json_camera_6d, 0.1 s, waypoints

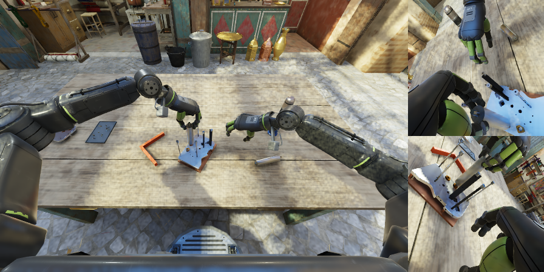R 143 -1 621, -10 43 90, -91 -39 9, 58, tips 15 10 124, 24 83 126, 6 83 125, -10 40 66, -21 39 60. L -52 -41 571, 1 62 78, -95 26 -20, 20, tips 15 -24 124, 24 -58 125, 6 -59 125, -10 -43 56, -22 -42 51. Base. Head 0 50. Camera 569, 0 -64 -77
{"right": {"position": [0.143, -0.001, 0.621], "rotation": [-0.391, 0.810, -0.437, -0.915, -0.395, 0.088], "gripper": 0.058, "thumb": [0.015, 0.010, 0.124], "index": [0.024, 0.083, 0.126], "middle": [0.006, 0.083, 0.125], "ring": [-0.010, 0.040, 0.066], "little": [-0.021, 0.039, 0.060]}, "left": {"position": [-0.052, -0.041, 0.571], "rotation": [0.322, 0.739, -0.592, -0.947, 0.256, -0.196], "gripper": 0.020, "thumb": [0.015, -0.024, 0.124], "index": [0.024, -0.058, 0.125], "middle": [0.006, -0.059, 0.125], "ring": [-0.010, -0.043, 0.056], "little": [-0.022, -0.042, 0.051]}, "base": [0.000, 0.000, 0.000], "head": [0.001, 0.872]}

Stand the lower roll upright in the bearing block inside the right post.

{"right": {"position": [0.143, -0.001, 0.622], "rotation": [-0.387, 0.811, -0.439, -0.917, -0.391, 0.085], "gripper": 0.058, "thumb": [0.016, 0.009, 0.125], "index": [0.024, 0.083, 0.126], "middle": [0.006, 0.084, 0.126], "ring": [-0.010, 0.041, 0.065], "little": [-0.021, 0.039, 0.059]}, "left": {"position": [-0.053, -0.042, 0.570], "rotation": [0.323, 0.739, -0.591, -0.946, 0.259, -0.193], "gripper": 0.005, "thumb": [0.017, -0.049, 0.117], "index": [0.021, -0.046, 0.121], "middle": [0.005, -0.047, 0.119], "ring": [-0.010, -0.043, 0.056], "little": [-0.021, -0.041, 0.052]}, "base": [0.000, 0.000, 0.000], "head": [0.007, 0.872]}
